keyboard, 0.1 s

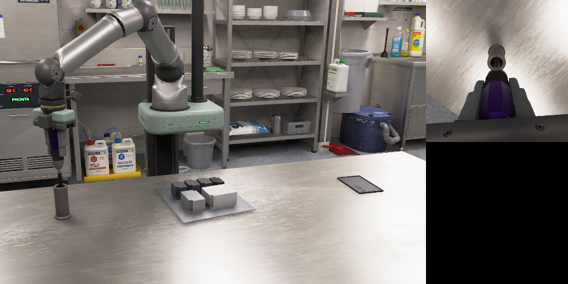R -438 388 1182, 0 100 0, 92 0 -39, 31. Base. Camera 595, 0 29 96, 100 -2 0

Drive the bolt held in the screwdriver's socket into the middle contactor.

> d2 r16 w1 x31
